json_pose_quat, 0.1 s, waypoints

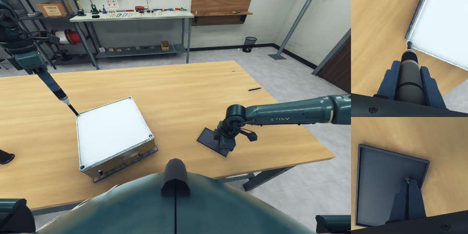R 389 -197 19, 0 0 -100, -99 13 0, 2. L 505 449 267, -1 1 -100, -76 -65 0, 29. Base. Head 0 48. Camera 108 0 533, 67 0 -74, 0 -100 0
{"right": {"position": [0.389, -0.197, 0.019], "rotation": [0.003, -0.658, 0.753, -0.001], "gripper": 0.002}, "left": {"position": [0.505, 0.449, 0.267], "rotation": [0.004, -0.908, 0.419, 0.005], "gripper": 0.029}, "base": [0.000, 0.000, 0.000], "head": [0.000, 0.836]}

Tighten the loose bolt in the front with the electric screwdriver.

{"right": {"position": [0.395, -0.187, 0.027], "rotation": [0.016, -0.713, 0.700, 0.012], "gripper": 0.000}, "left": {"position": [0.503, 0.442, 0.276], "rotation": [0.001, -0.907, 0.421, 0.001], "gripper": 0.015}}
